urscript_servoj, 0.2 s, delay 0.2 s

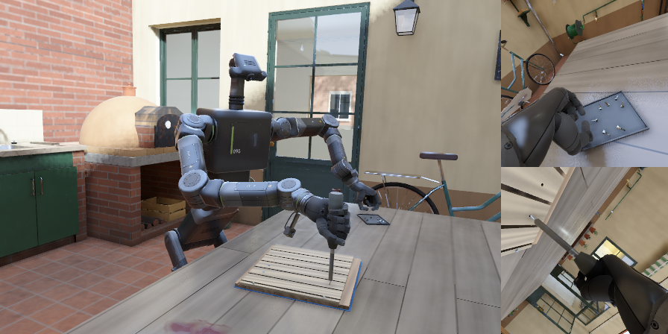R joints 58 23 -51 68 -13 -38 -29, 762 -240 925, 76 -64 -10, 62 76 -18, 0, tips 35 63 103, 20 36 70, 5 35 70, -9 30 66, -21 29 65. L joints 18 95 -54 123 18 -57 129, 361 491 788, 24 -7 -97, -53 -84 -7, 4, tips 18 -34 106, 18 -61 108, 7 -44 74, -10 -40 66, -21 -40 59. Torso joints 257. Base. Camera 1284 -922 1198, -77 62 -14, 62 78 3
servoj([1.0056, 0.4036, -0.8850, 1.1902, -0.2278, -0.6644, -0.5074]) # right
rq_move(255) # right
set_thumb([0.035, 0.063, 0.103]) # right
set_index([0.020, 0.036, 0.070]) # right
set_middle([0.005, 0.035, 0.070]) # right
set_ring([-0.009, 0.030, 0.066]) # right
set_little([-0.021, 0.029, 0.065]) # right
servoj([0.3116, 1.6550, -0.9343, 2.1414, 0.3079, -0.9972, 2.2525]) # left
rq_move(246) # left
set_thumb([0.018, -0.034, 0.106]) # left
set_index([0.018, -0.061, 0.108]) # left
set_middle([0.007, -0.044, 0.074]) # left
set_ring([-0.010, -0.040, 0.066]) # left
set_little([-0.021, -0.040, 0.059]) # left
set_torso([0.257])
set_base([0.000, 0.000, 0.0000])

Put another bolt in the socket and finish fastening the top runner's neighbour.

servoj([1.0011, 0.4082, -0.8832, 1.1967, -0.2321, -0.6636, -0.5045]) # right
set_thumb([0.034, 0.066, 0.102]) # right
set_index([0.022, 0.046, 0.055]) # right
set_middle([0.005, 0.043, 0.058]) # right
set_ring([-0.010, 0.042, 0.051]) # right
set_little([-0.022, 0.041, 0.048]) # right
servoj([0.3120, 1.6551, -0.9337, 2.1417, 0.3092, -0.9977, 2.2513]) # left
rq_move(245) # left
set_thumb([0.018, -0.033, 0.106]) # left
set_ring([-0.010, -0.041, 0.066]) # left
set_little([-0.021, -0.039, 0.059]) # left
